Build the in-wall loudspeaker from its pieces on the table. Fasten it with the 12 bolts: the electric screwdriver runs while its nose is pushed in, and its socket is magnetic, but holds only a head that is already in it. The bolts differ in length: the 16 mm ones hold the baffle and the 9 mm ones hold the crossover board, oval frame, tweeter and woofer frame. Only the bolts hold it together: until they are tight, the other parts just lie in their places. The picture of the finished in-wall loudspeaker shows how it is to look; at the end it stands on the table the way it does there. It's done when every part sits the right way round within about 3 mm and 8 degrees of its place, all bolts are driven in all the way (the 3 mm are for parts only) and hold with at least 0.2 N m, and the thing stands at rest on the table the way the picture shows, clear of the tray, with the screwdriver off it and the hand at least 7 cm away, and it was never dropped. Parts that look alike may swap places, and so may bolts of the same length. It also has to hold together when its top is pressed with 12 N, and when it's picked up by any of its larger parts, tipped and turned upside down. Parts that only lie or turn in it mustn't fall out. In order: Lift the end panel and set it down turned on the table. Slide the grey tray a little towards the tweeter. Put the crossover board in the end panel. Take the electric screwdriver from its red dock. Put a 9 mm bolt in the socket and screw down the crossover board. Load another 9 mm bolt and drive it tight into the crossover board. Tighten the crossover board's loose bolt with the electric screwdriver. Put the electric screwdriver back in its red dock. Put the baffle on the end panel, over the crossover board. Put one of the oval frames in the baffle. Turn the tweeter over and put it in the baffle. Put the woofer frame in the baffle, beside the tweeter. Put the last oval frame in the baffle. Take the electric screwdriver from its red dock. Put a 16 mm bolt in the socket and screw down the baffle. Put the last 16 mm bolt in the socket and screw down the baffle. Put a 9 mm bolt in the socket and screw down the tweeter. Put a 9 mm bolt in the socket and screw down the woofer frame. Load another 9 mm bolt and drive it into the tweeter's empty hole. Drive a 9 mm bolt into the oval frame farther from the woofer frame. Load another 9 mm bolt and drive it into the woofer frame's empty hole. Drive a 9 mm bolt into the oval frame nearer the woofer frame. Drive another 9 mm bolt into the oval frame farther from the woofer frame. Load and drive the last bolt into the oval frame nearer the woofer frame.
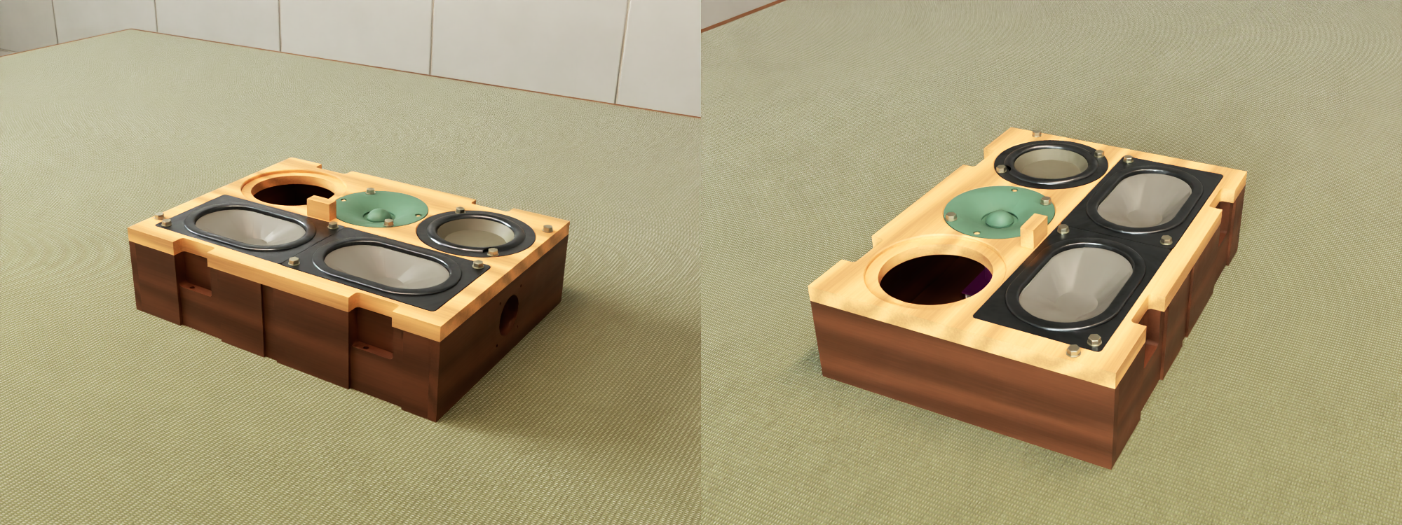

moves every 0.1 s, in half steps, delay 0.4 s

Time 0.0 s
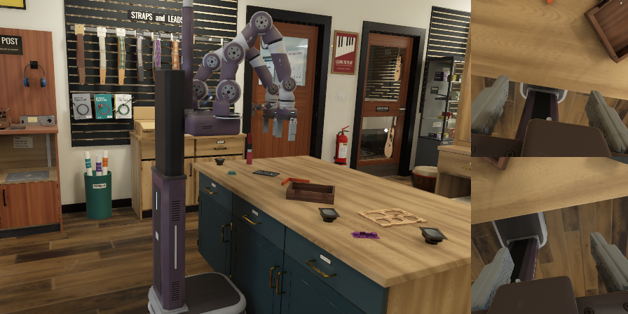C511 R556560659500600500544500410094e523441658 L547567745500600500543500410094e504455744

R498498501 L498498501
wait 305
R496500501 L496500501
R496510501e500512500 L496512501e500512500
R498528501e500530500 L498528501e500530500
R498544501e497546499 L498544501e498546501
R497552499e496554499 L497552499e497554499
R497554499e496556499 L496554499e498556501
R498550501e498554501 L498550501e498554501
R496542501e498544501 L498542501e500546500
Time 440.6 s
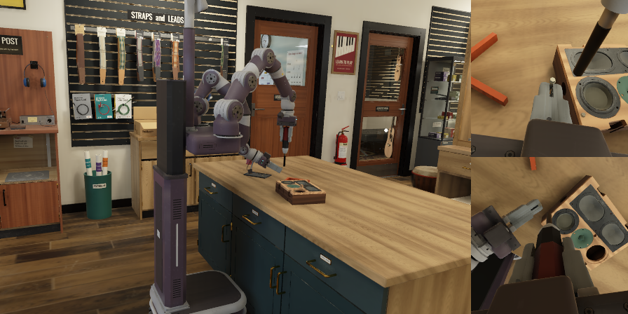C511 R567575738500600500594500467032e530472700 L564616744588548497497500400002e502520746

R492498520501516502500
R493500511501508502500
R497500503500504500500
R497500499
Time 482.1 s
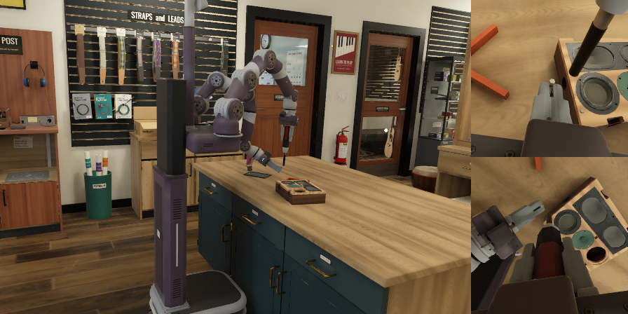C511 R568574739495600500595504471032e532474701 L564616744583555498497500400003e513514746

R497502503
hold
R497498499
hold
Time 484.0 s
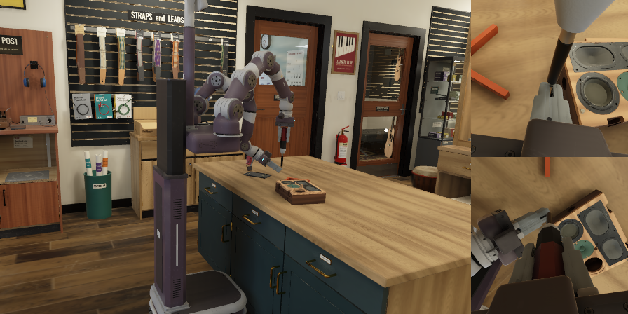C511 R565577745498600500598502482032e530475704 L563616744583555497497500400003e513515746

R497500499
L497498499
hold
hold
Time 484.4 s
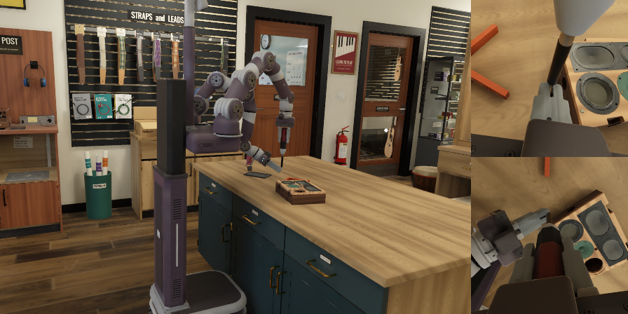C511 R565577744498600500598502482032e530476705 L563616744583555498497500400003e513515746

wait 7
L499498498502500499509
hold
hold
hold
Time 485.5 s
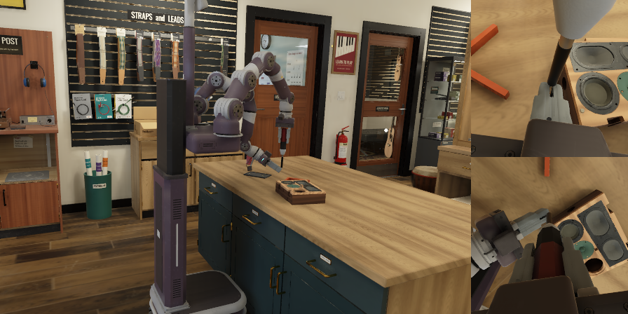C511 R565578744498600500598502482032e531476705 L563616744583555498497500400003e513514746

hold
hold
hold
hold
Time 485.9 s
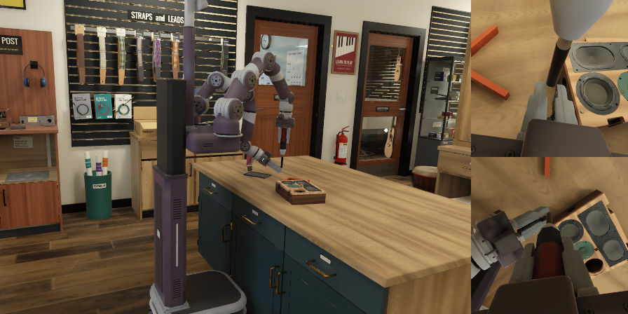C511 R565578744498600500598502482032e531476705 L564616744583555498497501400012e513515745

R499496496 L496498499
R500492487499502498500 L489494499
R499490477499504498500 L486492503500500500497
R499494471500504500500 L486498515508502506508
R499498471500506500500 L490506533520506514500
R501502472500506500500 L488514551527510524500
R503502472500506500500 L485518567532512531500
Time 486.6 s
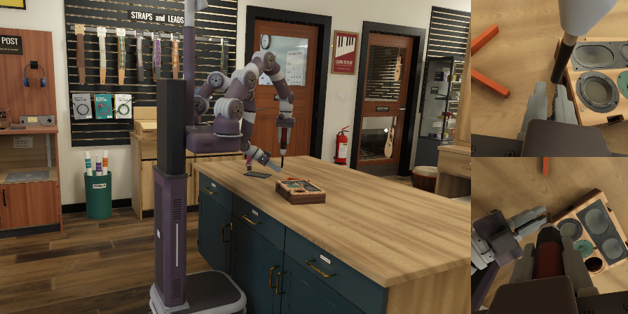C511 R566577743499600500598501481032e530475704 L562615744583555498497500400012e513514745

R502502468500506500500 L480520579536516538500
R500502464499508498500 L479522587538522544500
R501502460497508499500 L477524593536526549500
R501502460500508500500 L475524595530530551500
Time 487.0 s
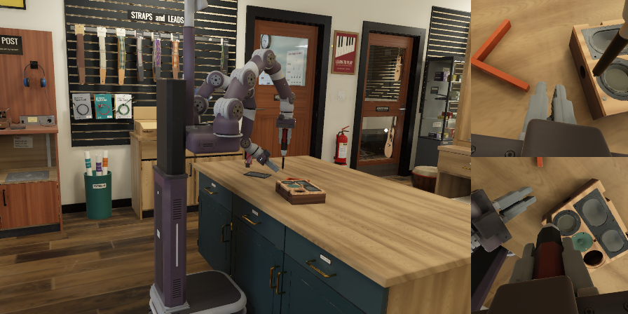C511 R566578738499600500597501478032e530473701 L561617751578563502492512401010e512511750

R502504461500508500500 L474524598523534554500
R501504466500508500500 L474520591517534549500
R500502477499506498500 L482512563510524535500
R497500486 L491506535505514520500
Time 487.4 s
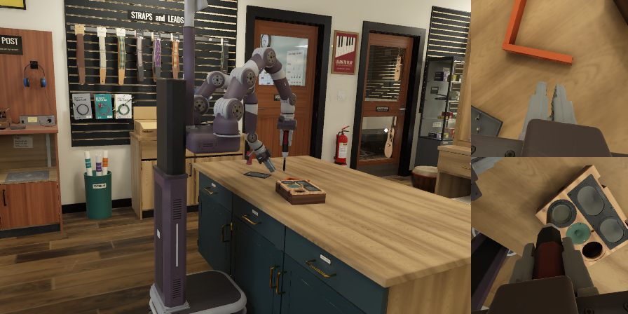C511 R567579731499600500596500473032e531472698 L557622769557581510471532410010e513506760

R499496490500502500500 L494502521502510512500
R499496490 L492504520501510510500
R499498492500502500500 L494502521501510508500e519500525
R499500492e504500501 L494504521499510509500
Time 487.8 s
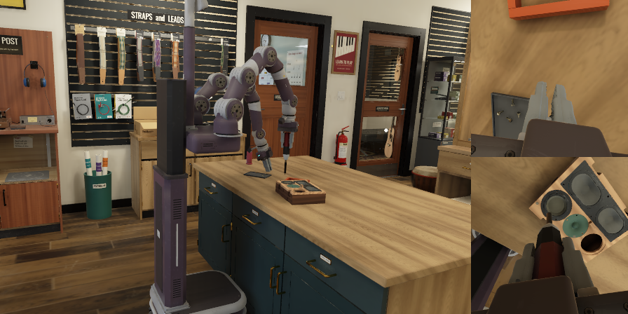C511 R567581724500600500595500467032e532471694 L552626786531594511442528423010e513506771

R499500492500502500500 L495504523499510509500e527498529
R497500491e498508494 L495504523499510511500e526500527
R499494492499502498500 L496500520501510508500
R497502486500504500500 L490508520505522509500
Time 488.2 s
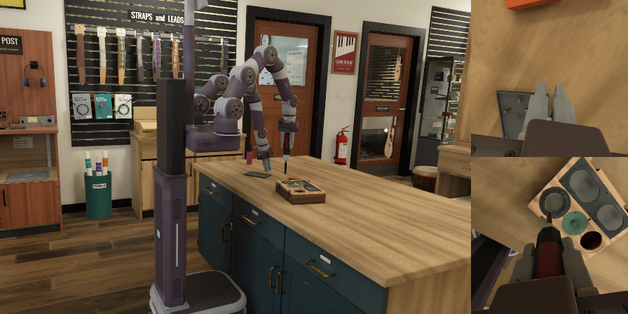C511 R567581722500600500594500466032e532470694 L551627791524596510434524429010e515506775

R499500485500504500500 L492502526513534508500e496512506
R499506484500504500500e508504497 L493506530518544511500
R499510485500504500500 L496504531525552511500
R501512489 L500502530529558509500
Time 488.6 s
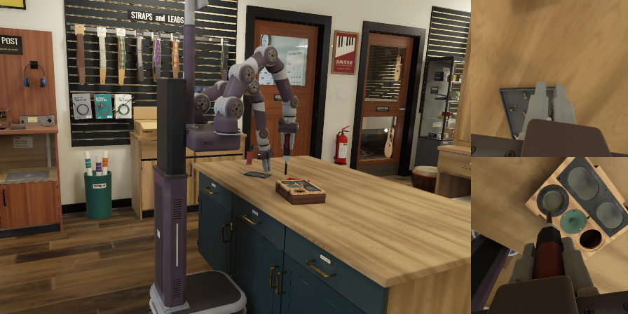C511 R568582720500600500594500465032e532470693 L550629796517598509427519435010e520506780

R497518491500502500500 L496506525529558511500
R497514492 L496504525530558513500
R498512494 L496506527526560514500
R499508496 L495508527522562514500
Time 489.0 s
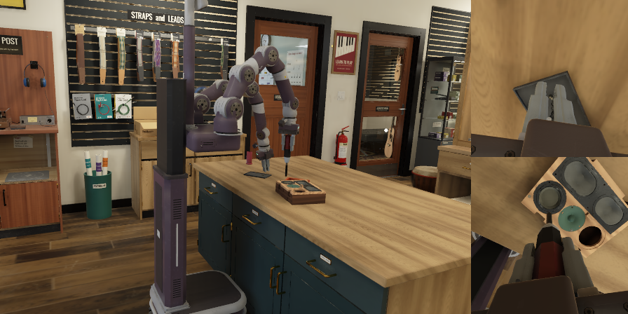C511 R568584718500600500592500462032e533471692 L549630802514597517408520465010e518509781

R500506500 L495508529515564514500
R498506501 L495510529510564511500
L495510529505562509500
L496510527503560508500
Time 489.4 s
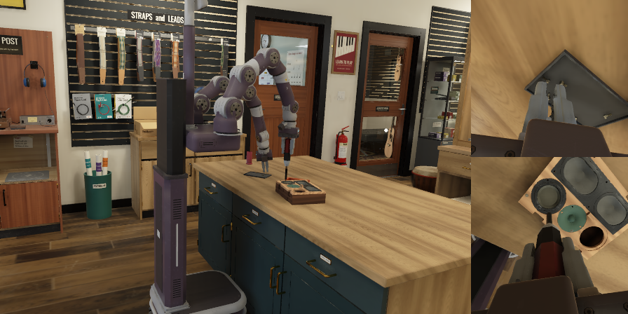C511 R568588716500600500592500461032e535473693 L549632808516594530401513510010e515513778

L497506522504552505500
R499496498 L498504518505542502500
L498502513504530501500
L498502507503520501500
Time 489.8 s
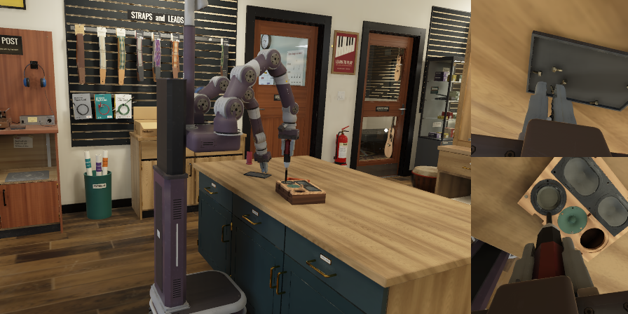C511 R568589717500600500592500461032e536474694 L548634814521594527415503553010e512517782

L497500503500510500500
L498498501
hold
hold
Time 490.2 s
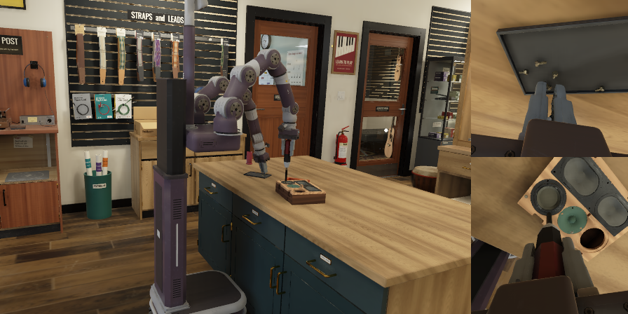C511 R568589717500600500592500461032e536474694 L548636818525594524432500574010e508519786

hold
hold
hold
hold
hold
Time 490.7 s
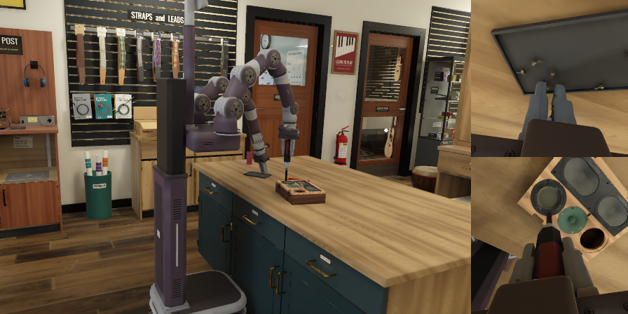C511 R568589717500600500592500461032e536474694 L548636819526594523436499576010e508519787

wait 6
R497496497 L497502497
R496498493 L496506493500502500500
R496500493 L497510492
L499510496
R497500499 L497508499
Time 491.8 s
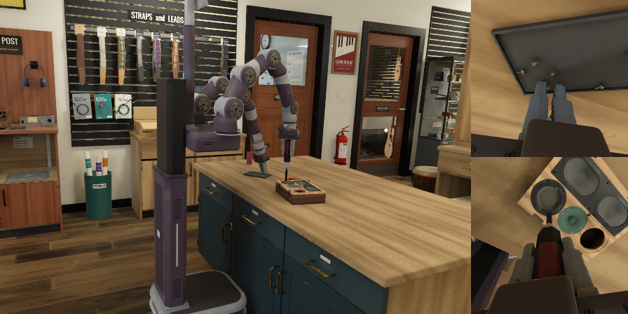C511 R568589717500600500592500461032e536474694 L548636819526594523436499576010e508519787

R497502499 L497504499
R497502499 L499502498
R499500498
hold
